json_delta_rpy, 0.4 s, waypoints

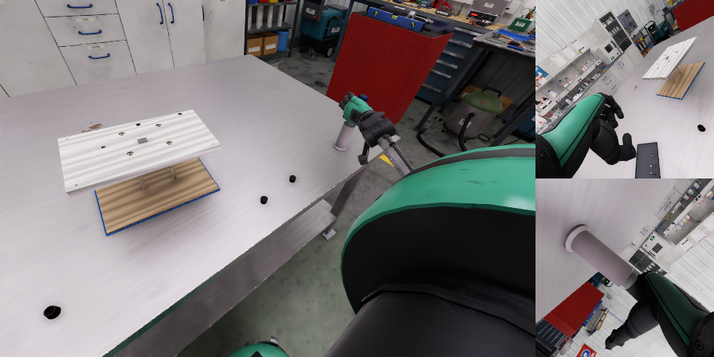R 428 -790 133, 17 -98 -10, 97 18 -15, 96, tips 15 -12 123, 21 104 125, 4 106 125, -12 107 122, -27 101 104. L 455 268 252, 28 -20 -94, -77 54 -34, 18, tips 17 -24 106, 17 -70 108, 6 -44 74, -10 -40 66, -21 -39 60. Base. Head -41 39. Camera 138 -57 494, 47 -51 -72, -65 -75 11

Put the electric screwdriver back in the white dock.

{"right": {"position": {"x": 0.3, "y": 33.5, "z": 2.4}, "rotation": {"roll": 0.1, "pitch": 0.0, "yaw": 0.0}, "thumb": {"thumb_x": 0.1, "thumb_y": 0.2, "thumb_z": 0.3}, "index": {"index_x": 0.0, "index_y": 2.2, "index_z": -0.3}, "middle": {"middle_x": 0.0, "middle_y": 0.2, "middle_z": 0.3}, "ring": {"ring_x": 0.2, "ring_y": -0.7, "ring_z": -0.3}, "little": {"little_x": -0.6, "little_y": 3.3, "little_z": -2.0}}, "left": {"position": {"x": 0.0, "y": 0.0, "z": 0.1}, "grip": 0.19, "thumb": {"thumb_x": -0.1, "thumb_y": 0.2, "thumb_z": 0.0}, "index": {"index_x": -0.1, "index_y": 0.0, "index_z": -0.1}, "middle": {"middle_x": 0.0, "middle_y": -0.1, "middle_z": 0.0}, "ring": {"ring_x": 0.0, "ring_y": 0.0, "ring_z": -0.4}, "little": {"little_x": 0.2, "little_y": 0.0, "little_z": 0.1}}, "base": {"forward": -0.1, "left": 0.2, "turn_left": 0.0}}
